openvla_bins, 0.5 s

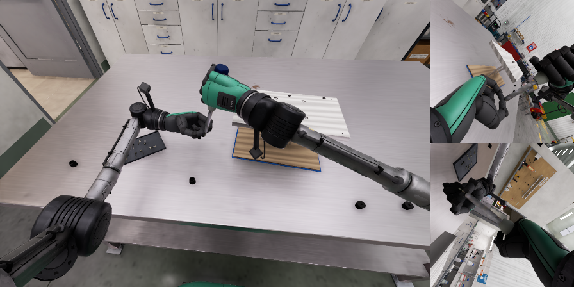R 2 -159 463, -5 -70 71, -100 -1 -8, 0, tips 35 64 102, 20 38 67, 5 36 67, -9 33 63, -22 31 60. L -25 -24 519, 64 59 -49, -76 40 -52, 0, tips 19 -41 106, 20 -54 108, 7 -45 63, -10 -43 56, -22 -41 51. Base. Head 6 39. Camera 490, -2 -66 -75

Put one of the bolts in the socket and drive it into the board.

129 124 122 128 128 128 0 128 128 128 128 128 128 128 128 128 128 128 128 129 128 128 128 128 128 128 128 128 0 128 128 128 128 128 128 128 128 128 128 128 128 128 128 128 128 128 128 128 128
